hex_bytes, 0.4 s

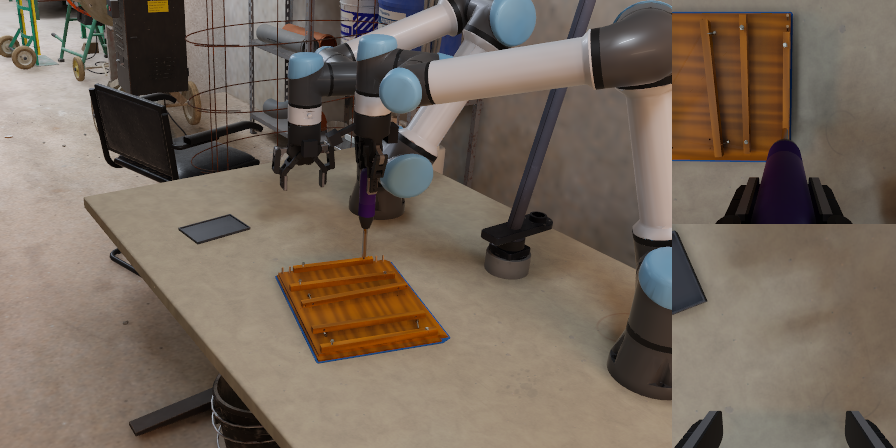R -52 638 1575, 0 100 0, 95 0 32, 83. L 91 564 1426, 0 100 1, -32 -1 95, 36. Camera 1547, 2 43 90, 100 -4 0

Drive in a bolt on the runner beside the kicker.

80080080080080080007A80F7FC843800800800B18
